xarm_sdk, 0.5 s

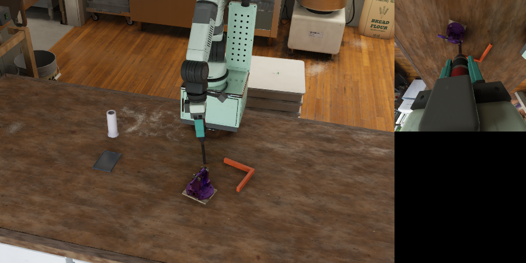R 398 27 262, 5 13 -99, -98 -16 -8, 37. Camera 1693 292 1228, -79 -17 -59, -23 97 3
arm.set_servo_cartesian([397.8, 26.6, 261.7, -175.6, 7.0, -80.0])
arm.set_gripper_position(332)

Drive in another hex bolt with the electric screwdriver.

arm.set_servo_cartesian([410.0, 58.0, 263.3, -179.6, -0.2, -80.6])
arm.set_gripper_position(0)
